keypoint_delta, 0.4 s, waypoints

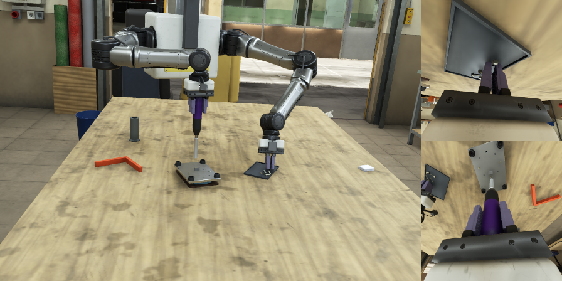R -23 378 1521, 1 100 0, -94 1 -35, 32. L 267 612 1614, -1 93 -37, 100 0 -2, 6. Base. Camera 633, 2 31 95, 100 -6 0

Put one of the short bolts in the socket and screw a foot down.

R500499500471500488531499511 L501502499494500502507500502 B500500500
